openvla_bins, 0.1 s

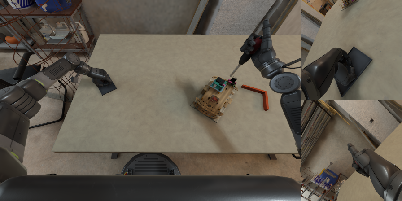R 347 -243 457, -82 -53 23, 57 -75 34, 0, tips 66 94 79, 22 33 71, 5 28 62, -11 27 62, -30 56 80. L -291 -93 749, 0 53 85, -98 17 -11, 5, tips 17 -32 106, 18 -62 108, 7 -44 74, -10 -40 66, -21 -39 59. Base. Head 0 55. Camera 588, 0 -53 -85

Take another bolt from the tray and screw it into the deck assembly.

128 128 128 128 128 128 0 128 128 128 128 128 128 128 128 128 128 128 128 128 128 128 128 128 129 128 128 128 13 128 128 128 128 128 128 128 128 128 128 128 128 128 128 128 128 128 128 128 128
